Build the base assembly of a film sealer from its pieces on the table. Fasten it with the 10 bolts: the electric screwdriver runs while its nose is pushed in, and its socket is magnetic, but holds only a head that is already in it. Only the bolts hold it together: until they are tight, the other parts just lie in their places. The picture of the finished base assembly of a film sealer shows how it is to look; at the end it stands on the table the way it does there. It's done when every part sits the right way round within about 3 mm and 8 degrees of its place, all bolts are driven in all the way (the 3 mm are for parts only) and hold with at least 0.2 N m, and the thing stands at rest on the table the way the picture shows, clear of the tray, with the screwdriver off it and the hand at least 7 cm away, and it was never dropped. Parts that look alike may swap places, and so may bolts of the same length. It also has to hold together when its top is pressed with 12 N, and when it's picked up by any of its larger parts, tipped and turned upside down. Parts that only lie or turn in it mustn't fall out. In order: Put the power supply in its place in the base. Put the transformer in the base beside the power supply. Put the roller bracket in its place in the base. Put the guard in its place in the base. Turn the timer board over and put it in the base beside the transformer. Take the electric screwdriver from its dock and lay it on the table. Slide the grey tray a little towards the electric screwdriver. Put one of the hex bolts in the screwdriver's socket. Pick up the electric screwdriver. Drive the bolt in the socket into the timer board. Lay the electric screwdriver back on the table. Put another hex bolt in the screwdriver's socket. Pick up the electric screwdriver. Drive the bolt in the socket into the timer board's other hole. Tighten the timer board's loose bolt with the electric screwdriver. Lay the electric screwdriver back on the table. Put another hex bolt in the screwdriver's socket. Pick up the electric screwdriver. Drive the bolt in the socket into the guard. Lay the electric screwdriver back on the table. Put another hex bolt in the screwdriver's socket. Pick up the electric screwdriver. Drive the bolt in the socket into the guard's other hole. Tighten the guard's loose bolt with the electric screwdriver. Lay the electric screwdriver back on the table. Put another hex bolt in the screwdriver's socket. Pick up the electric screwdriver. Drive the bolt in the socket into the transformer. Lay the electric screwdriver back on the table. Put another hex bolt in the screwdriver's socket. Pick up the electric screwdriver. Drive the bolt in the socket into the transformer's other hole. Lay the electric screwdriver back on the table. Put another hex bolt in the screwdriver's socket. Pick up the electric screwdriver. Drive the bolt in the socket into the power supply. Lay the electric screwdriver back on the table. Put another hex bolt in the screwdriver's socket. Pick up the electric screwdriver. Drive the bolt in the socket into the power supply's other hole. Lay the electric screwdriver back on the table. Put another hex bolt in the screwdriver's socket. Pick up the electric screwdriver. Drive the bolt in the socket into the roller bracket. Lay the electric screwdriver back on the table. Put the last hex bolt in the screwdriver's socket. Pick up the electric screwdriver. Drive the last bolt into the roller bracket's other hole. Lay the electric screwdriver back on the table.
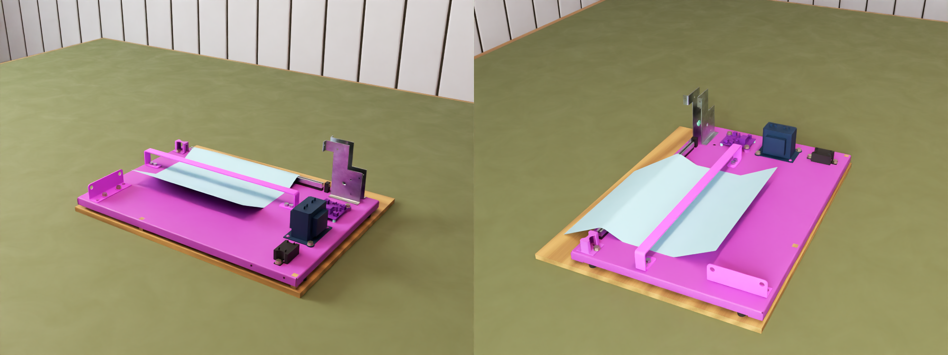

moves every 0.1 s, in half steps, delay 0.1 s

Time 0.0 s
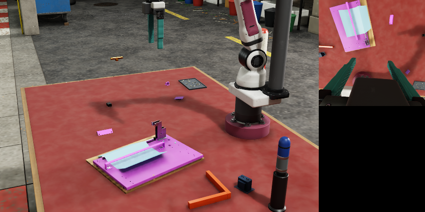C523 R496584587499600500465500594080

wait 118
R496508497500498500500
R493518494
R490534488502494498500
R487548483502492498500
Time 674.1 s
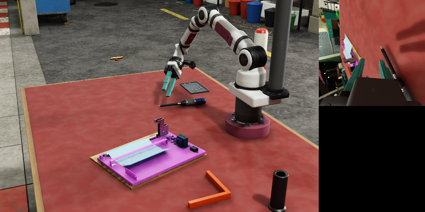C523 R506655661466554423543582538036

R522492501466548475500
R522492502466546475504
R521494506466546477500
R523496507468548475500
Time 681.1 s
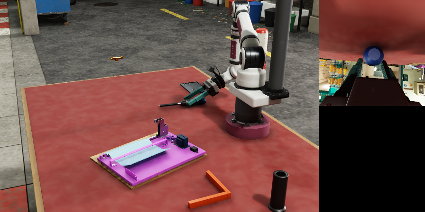C523 R527669666415547477526500403046

R500510502
hold
hold
R500500500502500500460
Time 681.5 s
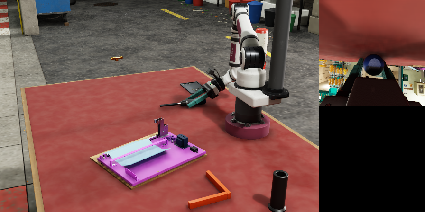C523 R527671666415547477526500403042

R500500500502500500460
R500502500500500500471
hold
hold
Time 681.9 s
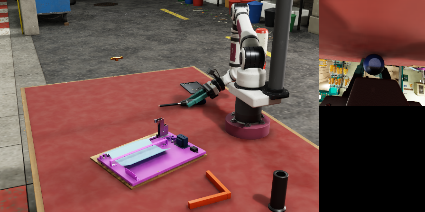C523 R527671666414547478526500403030

hold
hold
hold
hold
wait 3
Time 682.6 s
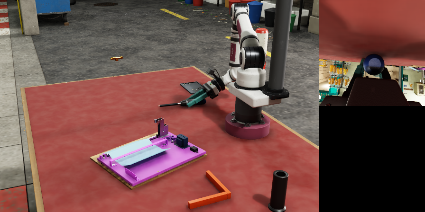C523 R527671666414547478526500403030

hold
hold
hold
hold
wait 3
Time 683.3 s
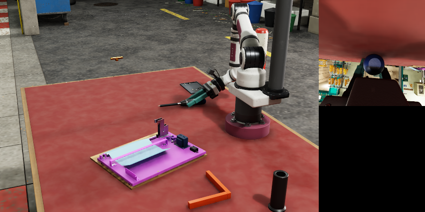C523 R527671666414547478526500403030

hold
hold
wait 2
R500498498
R500494498
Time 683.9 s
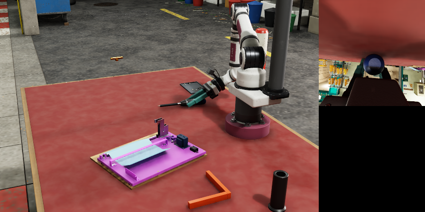C523 R527671666414547478526500403030

R498484500500498500500
R494474499502496500500
R489464492506490499500
R481458484512482500500
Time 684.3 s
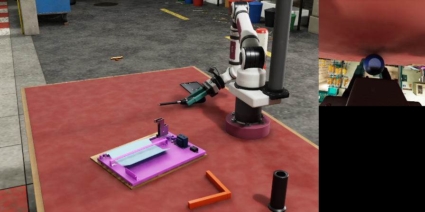C523 R526666665416548476529503404030

R470454476518472502500
R457454469522462502500
R449456461525454505500
R445462452529450506500
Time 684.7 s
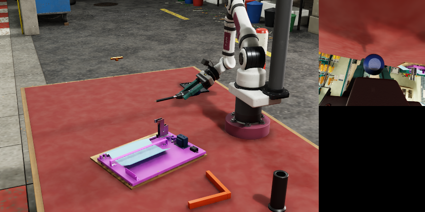C523 R519657660422552465549515414029

R443464447531448506500
R443464447531446508500
R443466449531446510500
R443470447530448512500
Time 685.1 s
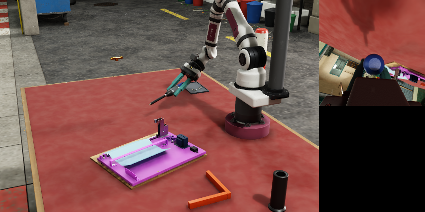C523 R505649647439560448579536450030

R444472446530448512500
R444472444530446514500
R446470444529446516500
R449470440529446516500
